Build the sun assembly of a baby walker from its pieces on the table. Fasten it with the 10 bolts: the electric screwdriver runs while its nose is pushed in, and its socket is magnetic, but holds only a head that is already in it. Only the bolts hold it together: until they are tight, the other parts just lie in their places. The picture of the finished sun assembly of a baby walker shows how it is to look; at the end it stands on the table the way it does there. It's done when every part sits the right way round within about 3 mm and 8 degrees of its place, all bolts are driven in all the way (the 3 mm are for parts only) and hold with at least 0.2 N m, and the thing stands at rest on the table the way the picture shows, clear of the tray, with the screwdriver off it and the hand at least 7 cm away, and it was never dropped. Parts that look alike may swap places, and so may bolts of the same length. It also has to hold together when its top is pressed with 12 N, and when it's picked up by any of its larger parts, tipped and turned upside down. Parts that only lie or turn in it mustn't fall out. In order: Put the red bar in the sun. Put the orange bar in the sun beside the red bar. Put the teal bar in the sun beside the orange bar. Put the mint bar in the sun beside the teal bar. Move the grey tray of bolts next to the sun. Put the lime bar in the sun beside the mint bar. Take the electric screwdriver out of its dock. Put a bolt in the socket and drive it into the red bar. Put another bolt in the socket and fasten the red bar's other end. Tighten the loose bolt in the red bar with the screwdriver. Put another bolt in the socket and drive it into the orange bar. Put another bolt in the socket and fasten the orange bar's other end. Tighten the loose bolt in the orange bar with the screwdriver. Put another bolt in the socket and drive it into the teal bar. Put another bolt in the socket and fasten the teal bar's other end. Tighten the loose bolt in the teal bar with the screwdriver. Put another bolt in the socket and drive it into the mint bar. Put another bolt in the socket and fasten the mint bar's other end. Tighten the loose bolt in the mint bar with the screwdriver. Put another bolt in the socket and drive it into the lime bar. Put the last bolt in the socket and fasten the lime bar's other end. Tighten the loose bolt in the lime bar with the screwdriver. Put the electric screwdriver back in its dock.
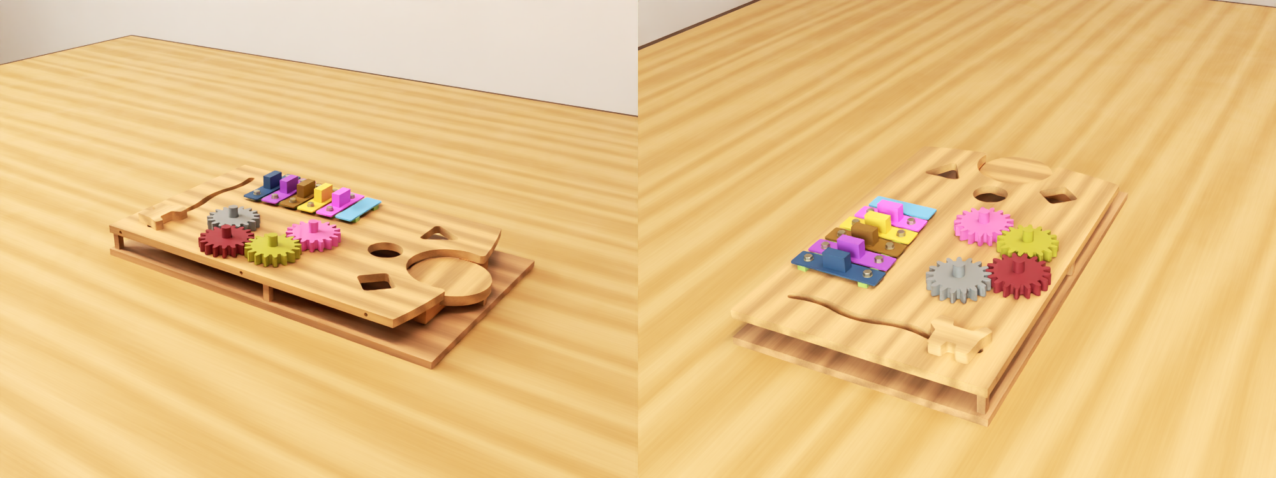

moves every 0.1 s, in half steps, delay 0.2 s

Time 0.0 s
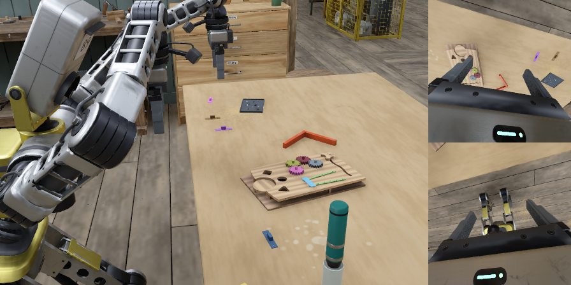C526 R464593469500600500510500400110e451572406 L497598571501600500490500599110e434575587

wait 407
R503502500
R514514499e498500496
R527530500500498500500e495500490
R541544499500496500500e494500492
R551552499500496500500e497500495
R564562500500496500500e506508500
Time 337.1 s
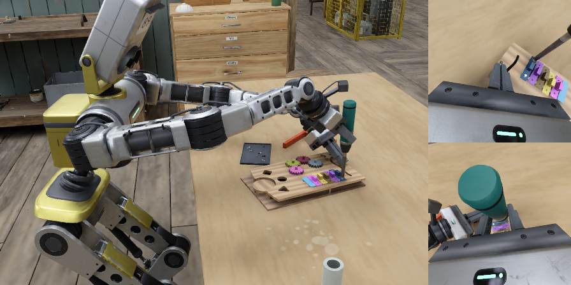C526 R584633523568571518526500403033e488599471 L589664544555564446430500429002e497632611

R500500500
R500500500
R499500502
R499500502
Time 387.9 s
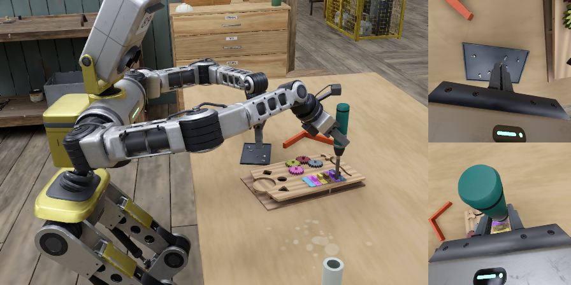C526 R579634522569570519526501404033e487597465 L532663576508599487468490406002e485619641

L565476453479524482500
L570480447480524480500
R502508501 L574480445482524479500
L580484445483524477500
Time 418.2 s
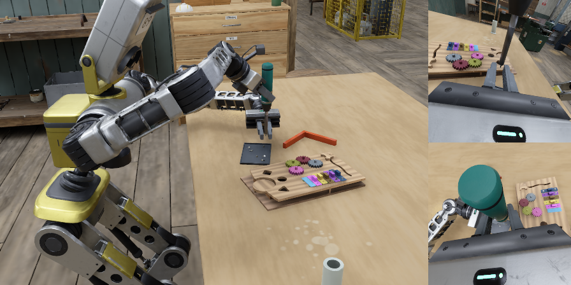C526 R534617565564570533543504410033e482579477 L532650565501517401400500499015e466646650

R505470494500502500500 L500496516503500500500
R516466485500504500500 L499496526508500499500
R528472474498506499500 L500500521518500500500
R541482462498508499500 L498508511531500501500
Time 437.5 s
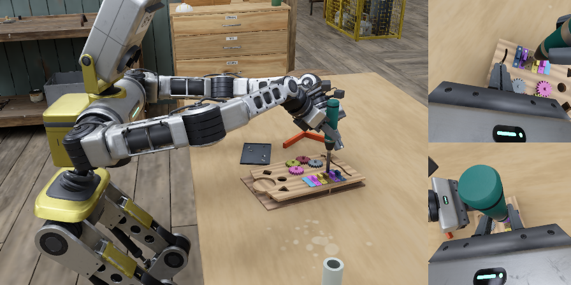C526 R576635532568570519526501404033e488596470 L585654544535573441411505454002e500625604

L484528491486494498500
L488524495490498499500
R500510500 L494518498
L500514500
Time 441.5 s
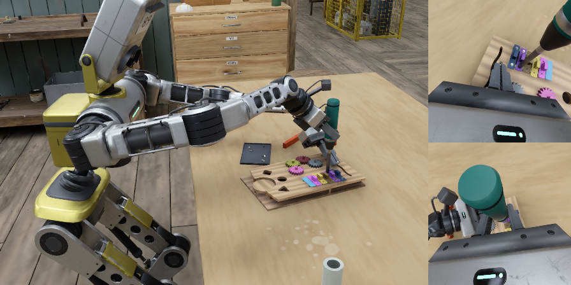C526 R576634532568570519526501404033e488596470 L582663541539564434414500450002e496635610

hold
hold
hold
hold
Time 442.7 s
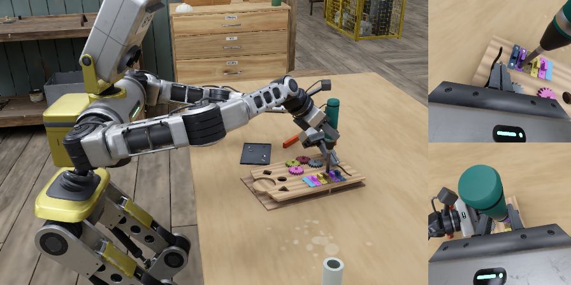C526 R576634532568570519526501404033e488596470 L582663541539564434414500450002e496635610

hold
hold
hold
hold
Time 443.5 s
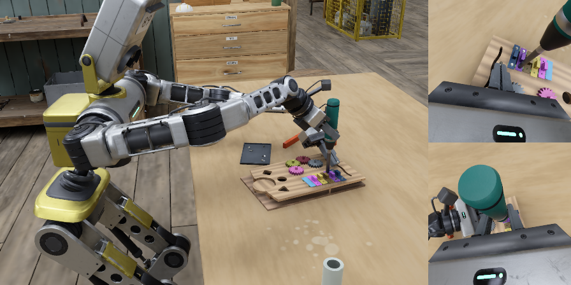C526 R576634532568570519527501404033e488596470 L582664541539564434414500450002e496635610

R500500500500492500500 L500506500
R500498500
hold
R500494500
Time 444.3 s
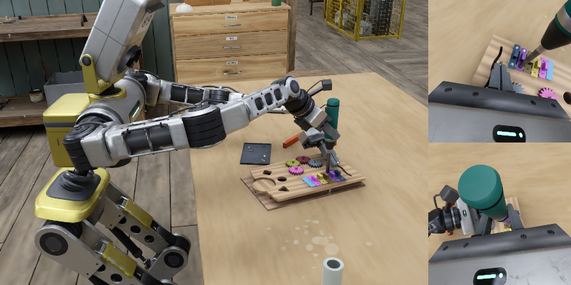C526 R576634532567571522532500405033e488596469 L582664540539563433414500450002e496636610

R502470494
R511474472500504500500
R517486454500508500500
R518502452500508500500
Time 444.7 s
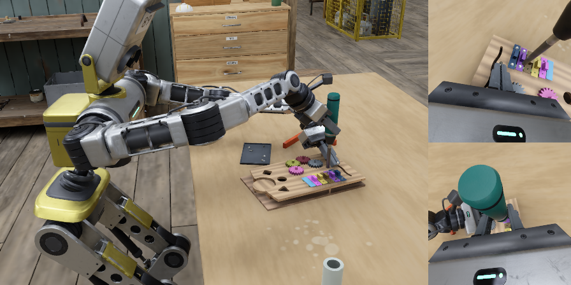C526 R576629531567571522531500405033e487594469 L582664540539563433414500450002e496636610

R513516464500506500500
R506520481
R501514493
R499508502
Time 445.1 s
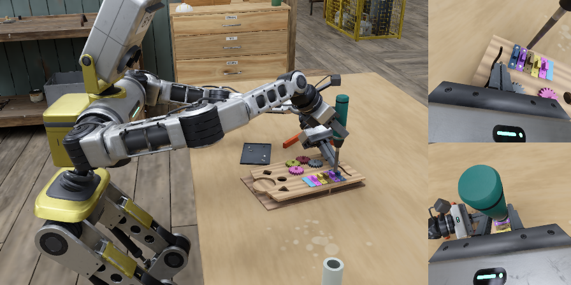C526 R579631522568571519526500403033e487596466 L582664540539563433414500450002e496636610

R500504500
R500502500
hold
hold
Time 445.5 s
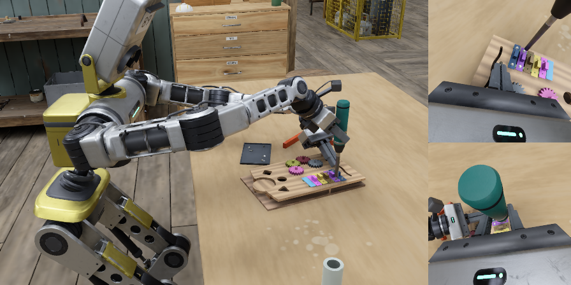C526 R579632522568571519526500404033e487597465 L582664540539563433414500450002e496636610

hold
hold
hold
hold
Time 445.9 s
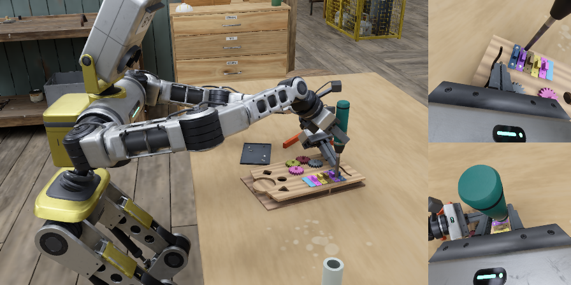C526 R579632522568571519526500404033e487597465 L582664540539563433414500450002e496636610

hold
hold
hold
hold
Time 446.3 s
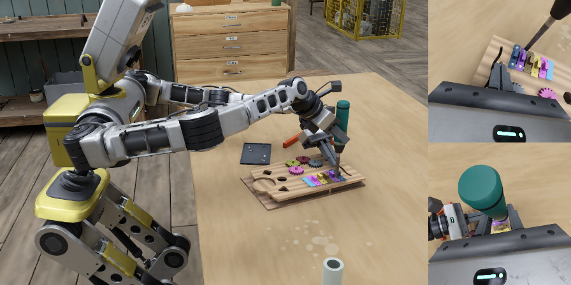C526 R579632522568571519526500404033e487597465 L582664540539563433414500450002e496636610

hold
hold
hold
hold
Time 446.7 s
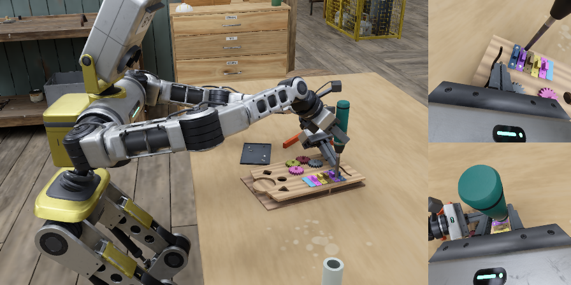C526 R579632522568571519526500404033e487597465 L582664540539563433414500450002e496636610

hold
hold
hold
hold
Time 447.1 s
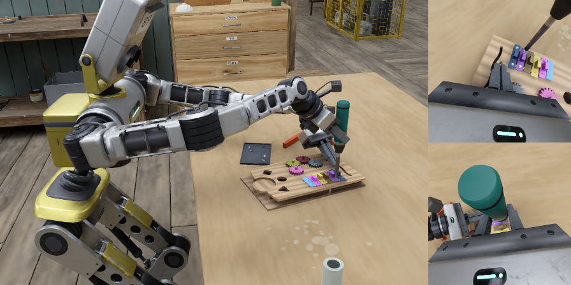C526 R579632522568571519526500404033e487597465 L582664540539563433414500450002e496636610

hold
hold
hold
hold
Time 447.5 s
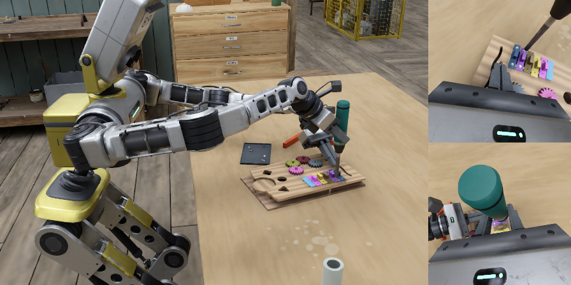C526 R579632522568571519526500404033e487597465 L582664540539563433414500450002e496636610

hold
hold
hold
hold
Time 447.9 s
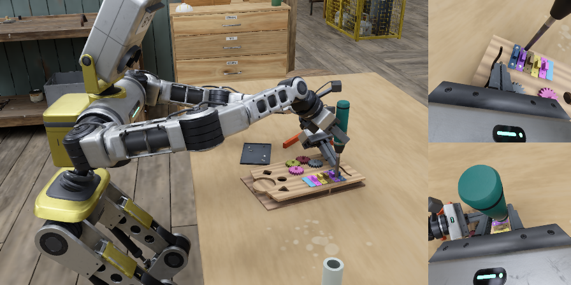C526 R579632522568571519526500404033e487597465 L582664540539563433414500450002e496636610

hold
hold
hold
hold
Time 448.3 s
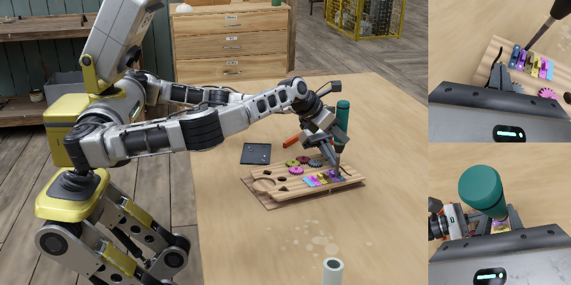C526 R579632522568571519526500404033e487597465 L582664540539563433414500450002e496636610

hold
hold
hold
hold
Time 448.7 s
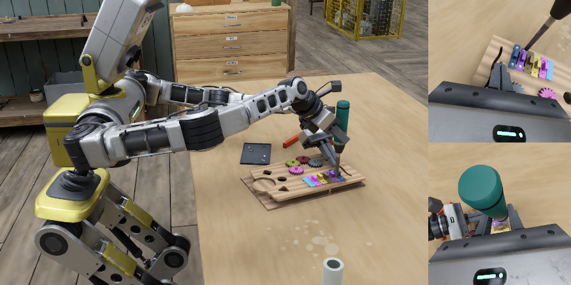C526 R579632522568571519526500404033e487597465 L582664540539563433414500450002e496636610

hold
hold
hold
hold
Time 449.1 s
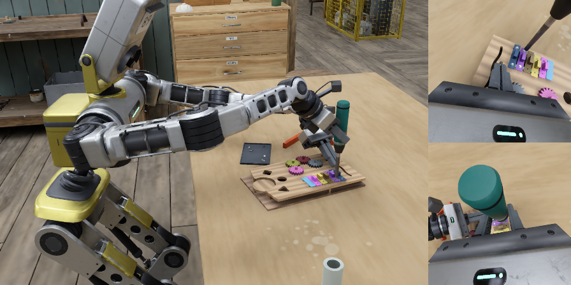C526 R579632522568571519526500404033e487597465 L582664540539563433414500450002e496636610

hold
R500500500
R500502500
R502504501
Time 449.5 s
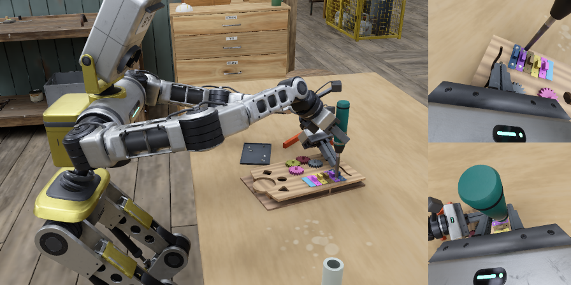C526 R579632522568571519526500404033e487597465 L582664540539563433414500450002e496636610

R502504501
R500504500
hold
hold
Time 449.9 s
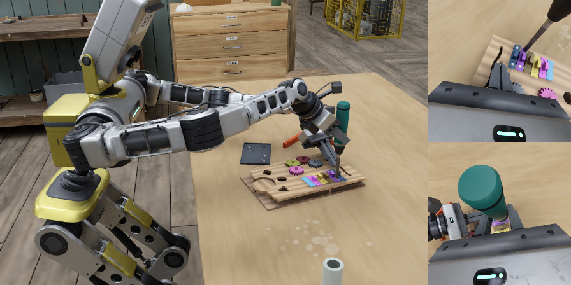C526 R580633522568571519526500404033e487597465 L582664540539563433414500450002e496636610

R499500502
hold
hold
R500500500
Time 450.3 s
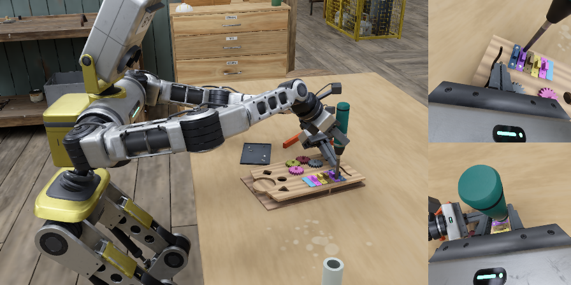C526 R579634522568571518526500403033e487597465 L582664540539563433414501450002e496636610

hold
R497502500
R500502500
hold
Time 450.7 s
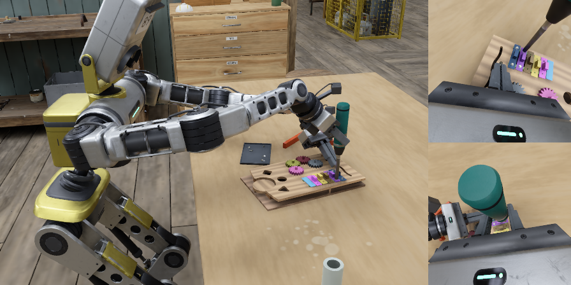C526 R579634522568571519526500404033e487597465 L582664540539563433414501450002e496636610

hold
R500504500
hold
R500506500
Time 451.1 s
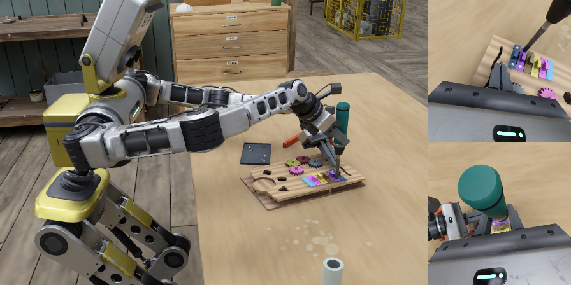C526 R579634522568571519526500404033e487597465 L582664540539563433414501449002e496636610

R500510500
R500512500
R500512500
R500514500
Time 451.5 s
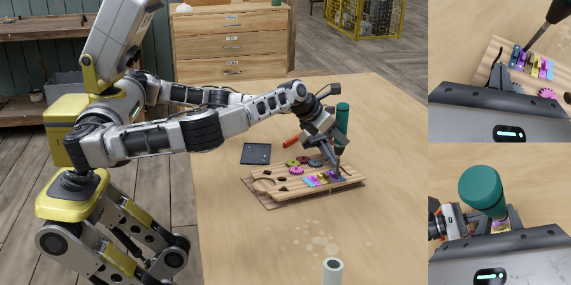C526 R579634522569570519526500404033e487598465 L582664540539563433414501449002e496636610

hold
R502510501
hold
hold
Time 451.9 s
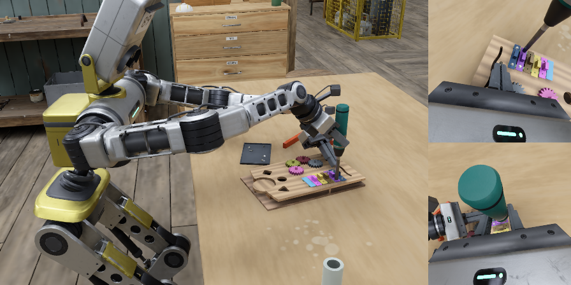C526 R579635522569570519526500404033e487598465 L582664540540563433414501449002e496636610

hold
hold
hold
R500510500
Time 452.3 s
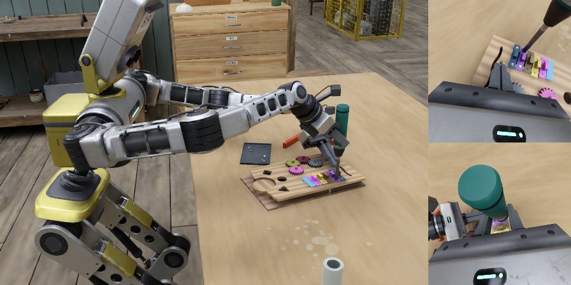C526 R579635522568570518526500403033e487598465 L582664540540563433414501449002e496636610

hold
hold
hold
hold
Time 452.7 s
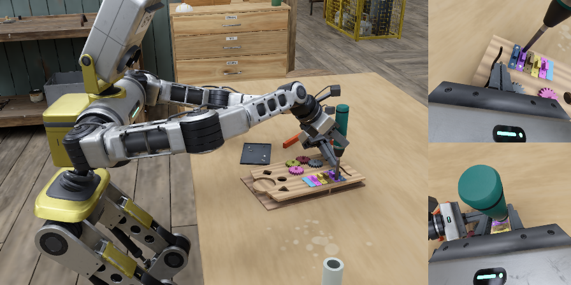C526 R579635522569570519527500404033e487598465 L582664540539563433414501449002e496636610

R500510500
hold
R500512500
hold
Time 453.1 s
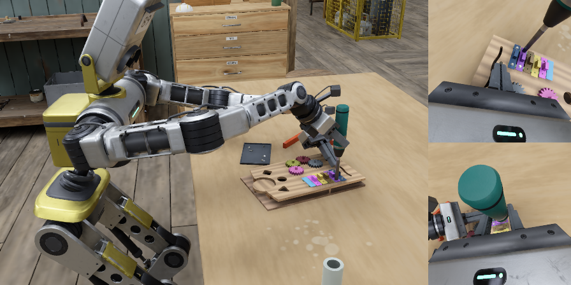C526 R579635522569570519526500404033e487598465 L582664540539563433414501449002e496636610

hold
R503510500
R503506500
R500502500
R500500500
